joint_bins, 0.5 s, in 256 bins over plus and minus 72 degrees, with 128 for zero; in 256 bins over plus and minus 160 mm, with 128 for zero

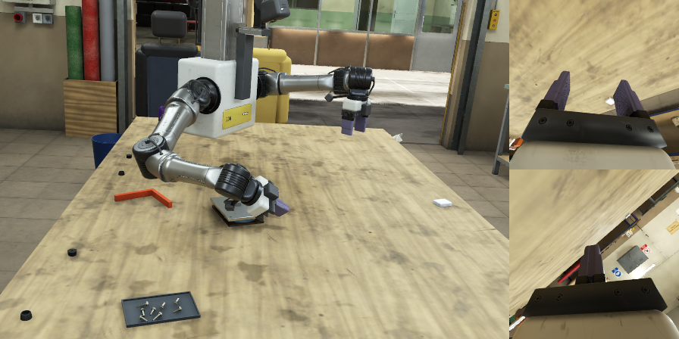R joints 37 67 -27 70 -58 73 -33, 552 -533 99, 46 70 -54, -46 71 54, 0. L joints 97 10 -82 78 95 -101 57, 555 -16 224, 0 -1 -100, 21 98 0, 72. Torso joints 184. Base. Camera 1115 -1735 633, -45 84 -31, 87 49 6

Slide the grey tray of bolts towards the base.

126 116 148 93 142 107 95 0 128 128 128 128 128 128 128 195 128 128 128 128
